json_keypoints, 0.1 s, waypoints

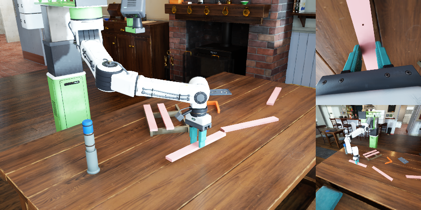R 865 190 52, 0 0 -100, -100 -8 0, 34. Base. Camera 1649 -526 625, -77 52 -36, 57 82 -3
{"arm": {"points": [865.1, 189.8, 171.9, 892.1, 192.1, 51.9, 838.2, 187.5, 51.9]}, "base": [0.0, 0.0, 0.000]}

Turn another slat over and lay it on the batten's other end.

{"arm": {"points": [856.1, 194.8, 194.4, 865.3, 196.8, 74.3, 845.0, 192.5, 74.5]}, "base": [0.1, -0.1, 0.000]}
